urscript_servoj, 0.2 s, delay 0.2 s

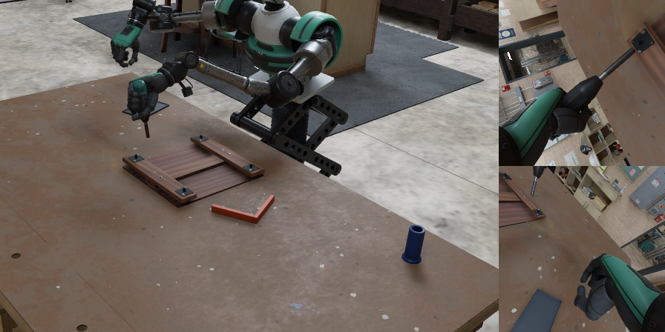R joints 84 52 -50 108 64 -84 32, 585 -184 937, 0 0 -100, 97 26 0, 0, tips 17 36 107, 18 58 108, 7 43 74, -10 40 66, -22 39 60. L joints 84 21 -37 62 26 -56 -58, 830 251 972, 67 58 -45, -59 79 15, 0, tips 36 -65 102, 20 -36 70, 5 -34 70, -9 -29 67, -21 -28 66. Torso joints 142. Base. Camera 1723 1672 1714, -60 -65 -47, -75 66 5
servoj([1.4743, 0.9069, -0.8812, 1.8902, 1.1146, -1.4716, 0.5556]) # right
rq_move(255) # right
set_thumb([0.017, 0.036, 0.107]) # right
set_index([0.018, 0.058, 0.108]) # right
set_middle([0.007, 0.043, 0.074]) # right
set_ring([-0.010, 0.040, 0.066]) # right
set_little([-0.022, 0.039, 0.060]) # right
servoj([1.4641, 0.3743, -0.6445, 1.0844, 0.4514, -0.9817, -1.0142]) # left
rq_move(255) # left
set_thumb([0.036, -0.065, 0.102]) # left
set_index([0.020, -0.036, 0.070]) # left
set_middle([0.005, -0.034, 0.070]) # left
set_ring([-0.009, -0.029, 0.067]) # left
set_little([-0.021, -0.028, 0.066]) # left
set_torso([0.142])
set_base([0.000, 0.000, 0.0000])

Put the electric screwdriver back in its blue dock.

servoj([1.4744, 0.9085, -0.8805, 1.8933, 1.1147, -1.4725, 0.5569]) # right
set_thumb([0.017, 0.037, 0.106]) # right
set_index([0.018, 0.057, 0.108]) # right
set_middle([0.006, 0.044, 0.073]) # right
set_little([-0.021, 0.039, 0.060]) # right
servoj([1.3786, 0.5674, -0.6486, 1.3863, 0.3018, -1.1627, -0.8380]) # left
set_thumb([0.034, -0.070, 0.098]) # left
set_index([0.022, -0.044, 0.053]) # left
set_middle([0.005, -0.045, 0.056]) # left
set_ring([-0.010, -0.040, 0.051]) # left
set_little([-0.022, -0.041, 0.047]) # left
set_base([0.000, 0.000, -0.0001])
